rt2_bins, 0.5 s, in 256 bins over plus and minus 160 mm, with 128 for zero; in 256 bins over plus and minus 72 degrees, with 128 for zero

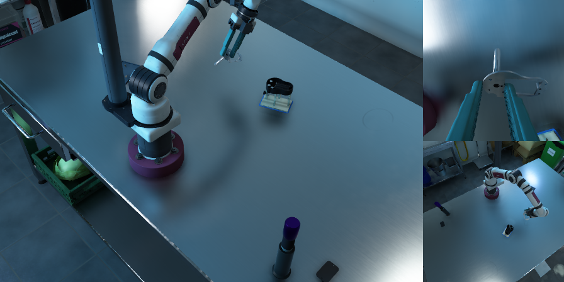R 417 108 124, -42 12 -90, 84 -33 -43, 29. Camera -563 -808 1102, 48 49 -73, 72 -70 1

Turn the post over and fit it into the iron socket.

0 139 58 155 84 117 93 255
